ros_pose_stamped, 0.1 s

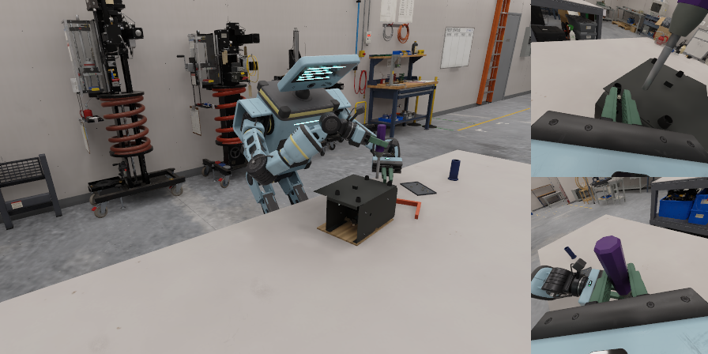R 631 -32 313, 53 76 -38, 82 -57 0, 28. L 642 5 164, 64 -70 -31, -74 -67 1, 10. Base. Camera 1378 -1003 624, -80 50 -35, 54 84 -4
right_pose: {position: {x: 0.6312, y: -0.0316, z: 0.3133}, orientation: {x: -0.735, y: -0.385, z: -0.495, w: 0.259}}
right_gripper: {position: 0.0283}
left_pose: {position: {x: 0.6423, y: 0.0047, z: 0.1644}, orientation: {x: 0.740, y: -0.326, z: 0.537, w: 0.240}}
left_gripper: {position: 0.0104}
base: {forward: 0.0000, left: 0.0000, turn_left: 0.000}

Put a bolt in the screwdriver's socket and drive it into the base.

right_pose: {position: {x: 0.6309, y: -0.0316, z: 0.3140}, orientation: {x: -0.735, y: -0.384, z: -0.495, w: 0.260}}
right_gripper: {position: 0.0000}
left_pose: {position: {x: 0.6427, y: 0.0047, z: 0.1646}, orientation: {x: 0.741, y: -0.326, z: 0.537, w: 0.239}}
left_gripper: {position: 0.0075}
base: {forward: 0.0001, left: 0.0002, turn_left: 0.000}
